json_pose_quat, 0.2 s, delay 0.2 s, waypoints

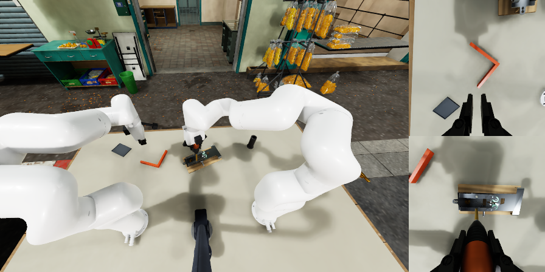R 366 8 204, -1 -1 -100, 38 -92 1, 35. L 433 310 199, 0 0 -100, -96 -28 0, 13. Camera -83 -6 805, 65 -5 -76, -8 -100 0
{"right": {"position": [0.366, 0.008, 0.204], "rotation": [0.004, 0.981, 0.196, -0.005], "gripper": 0.035}, "left": {"position": [0.433, 0.310, 0.199], "rotation": [0.000, 0.800, -0.600, -0.001], "gripper": 0.013}}

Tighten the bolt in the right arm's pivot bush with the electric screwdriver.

{"right": {"position": [0.365, 0.007, 0.199], "rotation": [0.005, 0.981, 0.192, -0.001], "gripper": 0.020}, "left": {"rotation": [-0.002, 0.799, -0.601, -0.003]}}
